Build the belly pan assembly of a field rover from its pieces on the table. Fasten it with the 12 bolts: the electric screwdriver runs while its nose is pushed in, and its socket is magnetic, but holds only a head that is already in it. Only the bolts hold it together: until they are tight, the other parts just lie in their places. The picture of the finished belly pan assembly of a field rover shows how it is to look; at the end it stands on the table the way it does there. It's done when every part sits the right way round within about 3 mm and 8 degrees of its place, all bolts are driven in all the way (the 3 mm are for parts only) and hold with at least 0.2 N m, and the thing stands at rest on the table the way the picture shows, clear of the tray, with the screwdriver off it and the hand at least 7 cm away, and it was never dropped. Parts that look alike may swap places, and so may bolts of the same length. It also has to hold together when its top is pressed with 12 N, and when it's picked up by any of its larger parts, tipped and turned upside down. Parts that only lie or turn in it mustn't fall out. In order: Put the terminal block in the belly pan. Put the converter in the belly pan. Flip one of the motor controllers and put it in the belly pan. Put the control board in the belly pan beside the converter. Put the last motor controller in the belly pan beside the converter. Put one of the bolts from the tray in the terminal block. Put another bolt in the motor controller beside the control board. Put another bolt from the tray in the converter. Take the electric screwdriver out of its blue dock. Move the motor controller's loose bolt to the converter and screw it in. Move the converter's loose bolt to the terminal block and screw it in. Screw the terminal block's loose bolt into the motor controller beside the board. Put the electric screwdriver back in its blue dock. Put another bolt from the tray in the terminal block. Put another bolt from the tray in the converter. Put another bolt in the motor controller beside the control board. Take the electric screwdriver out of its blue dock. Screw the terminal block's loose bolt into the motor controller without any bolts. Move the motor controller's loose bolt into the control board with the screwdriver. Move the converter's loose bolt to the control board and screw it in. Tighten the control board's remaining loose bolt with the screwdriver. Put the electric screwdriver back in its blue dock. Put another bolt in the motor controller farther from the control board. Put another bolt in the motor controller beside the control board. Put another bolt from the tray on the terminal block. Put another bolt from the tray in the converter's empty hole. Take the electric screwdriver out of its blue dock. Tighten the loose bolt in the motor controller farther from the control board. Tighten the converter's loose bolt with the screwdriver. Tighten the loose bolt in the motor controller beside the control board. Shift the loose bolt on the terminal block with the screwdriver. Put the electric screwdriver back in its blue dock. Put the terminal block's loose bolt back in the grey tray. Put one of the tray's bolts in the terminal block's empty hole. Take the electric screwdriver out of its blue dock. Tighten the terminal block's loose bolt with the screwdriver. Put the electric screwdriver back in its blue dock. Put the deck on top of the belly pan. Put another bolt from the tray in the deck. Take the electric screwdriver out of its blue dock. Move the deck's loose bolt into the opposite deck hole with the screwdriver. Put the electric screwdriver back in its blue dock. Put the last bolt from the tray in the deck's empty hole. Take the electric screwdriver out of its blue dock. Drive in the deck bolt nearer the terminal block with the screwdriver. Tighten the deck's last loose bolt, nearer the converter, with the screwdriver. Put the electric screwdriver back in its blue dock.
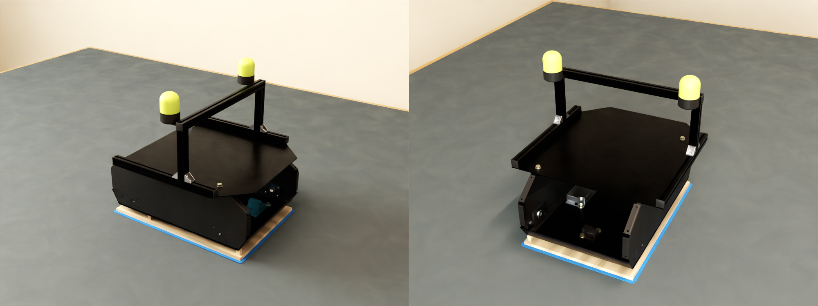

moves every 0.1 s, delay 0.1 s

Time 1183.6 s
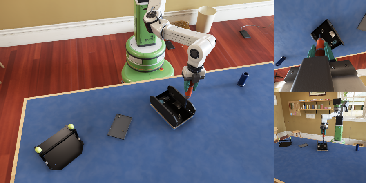C548 R570700435500600495401499485030e525656510

R542486527501491500500
R544488529500491500500e509497498
R544490529500491500500e509488497
R545491527501491500500e513487496
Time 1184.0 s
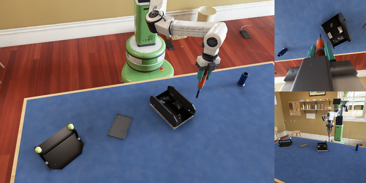C548 R590694448500600496404499471030e529653509

R545494526501490500500
R545495527500490499500e522498498
R544494528500491499500
R544497528500491500500
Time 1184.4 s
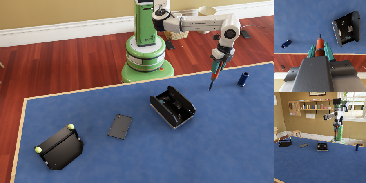C548 R609692460502600497409500458030e538651508

R544499528501490500500e527499499
R543497528500490500500
R544498527500491500500
R545499527500491500500e533497502
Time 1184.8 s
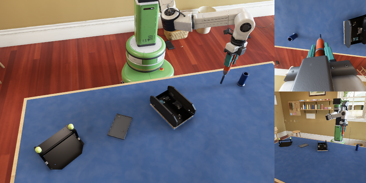C548 R628692472501600497416500445030e550651508

R545498527500491500500
R543497527500490500500
R543498528500490499500e534495506
R543499529500491499500
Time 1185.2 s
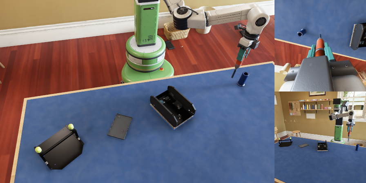C548 R647692483502600498425500434030e565649510

R543499528500491500500
R543499527500490500500
R542502525500491500500
R538506524500492499500e533497514
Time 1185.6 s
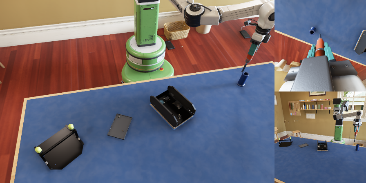C548 R663692494502600498434500425030e577648514

R526514517500494499500
R512519508
R503515502
hold
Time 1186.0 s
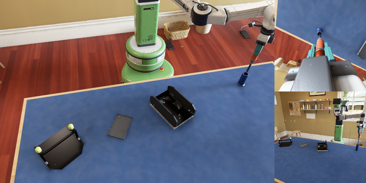C548 R672699500503600499439500421030e587650519

R499499500
hold
hold
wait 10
R500505500
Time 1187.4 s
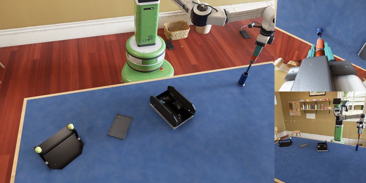C548 R672700500503600498439501421030e587651519

R500516500
R500526501
R500532501e500514503
R500532501
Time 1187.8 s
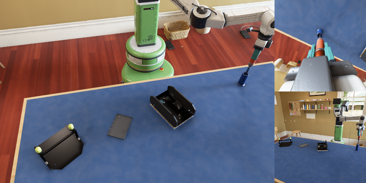C548 R672710500503600499439500421030e587656520

R500527502
R500521502
R500514500
R500510500
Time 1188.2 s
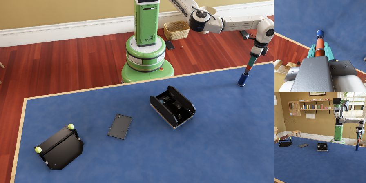C548 R672720500503600499439501421030e587661522

R500509500
R499509500
R499510500
R500507500
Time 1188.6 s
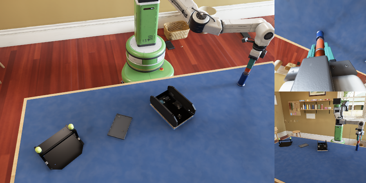C548 R672724500503600499439501421030e587663522

R500502500499500501500
hold
R499500499
hold
